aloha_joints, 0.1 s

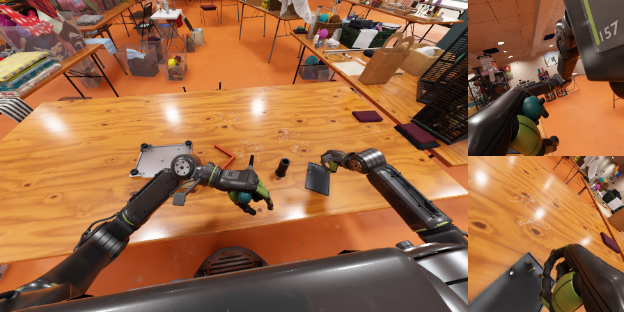R joints -11 56 5 106 39 -60 29, 421 -461 34, -1 0 -100, 97 -26 -1, 0, tips 18 41 104, 22 54 106, 6 45 63, -10 43 56, -22 42 51. L joints 31 20 -50 116 101 -63 -31, 229 -100 206, -48 -52 -71, 6 79 -62, 21, tips 15 -21 124, 15 -71 125, 6 -44 75, -9 -37 71, -21 -33 68. Torso joints 409. Base. Head -8 52. Camera 96 -13 611, 61 -8 -79, -14 -99 0
[0.547, 0.348, -0.871, 2.032, 1.756, -1.099, -0.538, 0.22, 0.015, -0.021, 0.124, 0.015, -0.071, 0.125, 0.006, -0.044, 0.075, -0.009, -0.037, 0.071, -0.021, -0.033, 0.068, -0.194, 0.973, 0.096, 1.850, 0.675, -1.044, 0.511, 0.00, 0.018, 0.041, 0.104, 0.022, 0.054, 0.106, 0.006, 0.045, 0.063, -0.010, 0.043, 0.056, -0.022, 0.042, 0.051, 0.409, 0.000, 0.000, 0.000, -0.136, 0.904]

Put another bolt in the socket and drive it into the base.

[0.551, 0.350, -0.872, 2.036, 1.751, -1.100, -0.535, 0.21, 0.015, -0.022, 0.125, 0.015, -0.071, 0.125, 0.006, -0.044, 0.073, -0.010, -0.043, 0.060, -0.023, -0.040, 0.052, -0.199, 1.036, 0.152, 1.915, 0.771, -1.112, 0.505, 0.00, 0.019, 0.049, 0.100, 0.021, 0.045, 0.100, 0.006, 0.044, 0.063, -0.010, 0.043, 0.055, -0.021, 0.041, 0.051, 0.409, 0.000, 0.000, 0.000, -0.136, 0.904]
